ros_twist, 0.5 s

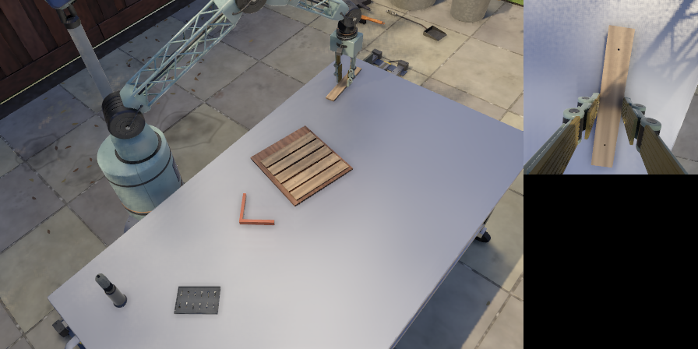R 1005 57 39, 0 0 -100, -55 84 0, 41. Base. Camera 212 -1385 1404, 14 61 -78, 93 -35 -10

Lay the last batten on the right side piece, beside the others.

twist: {linear: {x: -0.096, y: -0.049, z: 0.065}, angular: {x: -0.01, y: 0.04, z: 0.67}}
gripper: {position: 0.025}
cmd_vel: {linear: {x: 0.000, y: 0.000}, angular: {z: 0.000}}
